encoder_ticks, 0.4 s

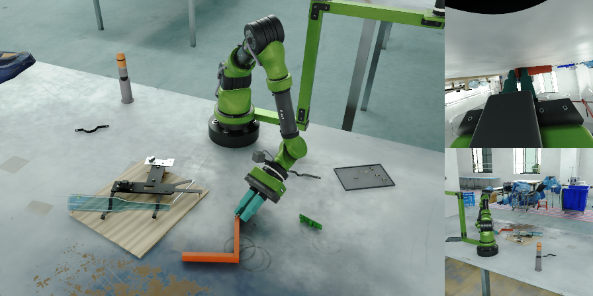R joints -37 42 17 129 -123 79 -37, 353 172 20, 78 -34 -53, 39 92 -1, 12. Camera 1054 430 787, -73 -33 -60, -41 91 0
1627,2523,2247,3515,649,2944,1622,12

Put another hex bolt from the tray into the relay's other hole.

1624,2523,2244,3517,653,2941,1626,12
